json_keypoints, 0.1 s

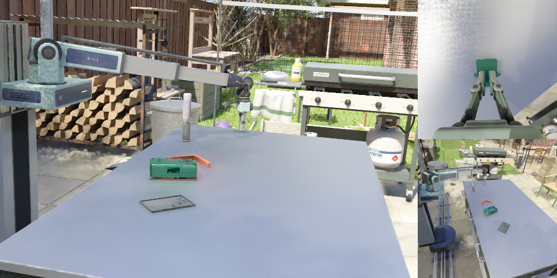R 808 535 51, 1 1 -100, -47 88 0, 7. Base. Camera 1143 -1907 555, -20 95 -23, 98 21 5
{"arm": {"points": [806.7, 533.8, 170.6, 814.1, 522.8, 50.6, 801.6, 546.4, 50.6]}, "base": [0.0, 0.0, 0.000]}

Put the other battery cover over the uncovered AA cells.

{"arm": {"points": [799.4, 480.3, 184.5, 804.2, 471.6, 64.5, 797.1, 490.3, 64.5]}}
